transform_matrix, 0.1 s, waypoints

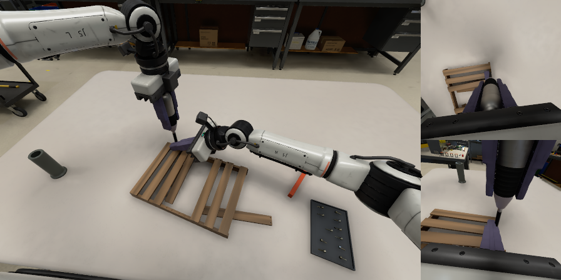R 514 175 49, 21 81 -55, 97 -26 0, 0. L 523 171 162, 5 -3 -100, 96 -28 5, 37. Base. Head 6 48. Camera 147 7 508, 67 8 -74, 11 -99 0
right matrix: 0.144 0.966 0.213 0.514 0.533 -0.257 0.806 0.175 0.834 -0.002 -0.552 0.049; gripper: 0.000
left matrix: 0.278 0.959 0.045 0.523 0.960 -0.277 -0.032 0.171 -0.019 0.052 -0.998 0.162; gripper: 0.037
base: 0.000 0.000 0.000
head: 0.111 0.838

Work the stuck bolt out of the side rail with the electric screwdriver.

right matrix: 0.181 0.957 0.226 0.525 0.594 -0.290 0.750 0.161 0.783 -0.001 -0.621 0.018
left matrix: 0.281 0.953 0.117 0.516 0.960 -0.278 -0.039 0.173 -0.004 0.123 -0.992 0.159; gripper: 0.000
